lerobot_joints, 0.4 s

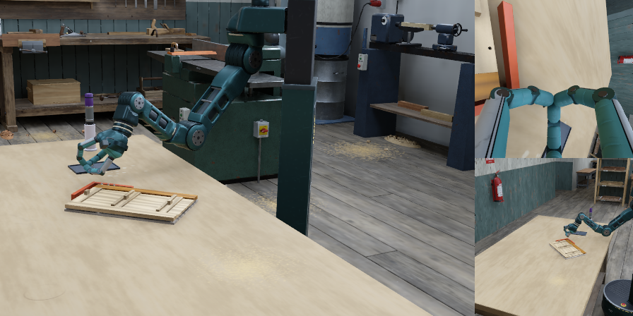R joints -53 39 88 8 -97 76, 490 456 64, 75 16 -65, 60 -57 56, 2, tips 0 -9 135, 7 4 135, -8 5 134. Torso joints 488. Base. Camera -239 2198 593, 14 -96 -26, -99 -16 3
{"j1.pos": -53.5, "j2.pos": 39.3, "j3.pos": 88.2, "j4.pos": 8.2, "j5.pos": -97.3, "j6.pos": 76.1, "grip.pos": 1, "thumb_x.pos": 0.0, "thumb_y.pos": -9.5, "thumb_z.pos": 135.2, "index_x.pos": 7.4, "index_y.pos": 4.3, "index_z.pos": 134.5, "middle_x.pos": -8.2, "middle_y.pos": 4.7, "middle_z.pos": 134.2, "t1.pos": 488.4, "forward.pos": 0.0, "left.pos": 0.0, "turn_left.pos": 0.0}

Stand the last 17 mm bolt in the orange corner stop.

{"j1.pos": -54.8, "j2.pos": 39.0, "j3.pos": 91.6, "j4.pos": 13.4, "j5.pos": -98.9, "j6.pos": 94.8, "grip.pos": 0, "thumb_x.pos": 0.0, "thumb_y.pos": -8.0, "thumb_z.pos": 134.1, "index_x.pos": 5.2, "index_y.pos": 3.2, "index_z.pos": 133.2, "middle_x.pos": -4.2, "middle_y.pos": 2.7, "middle_z.pos": 130.6, "t1.pos": 488.5, "forward.pos": 0.0, "left.pos": 0.0, "turn_left.pos": 0.0}
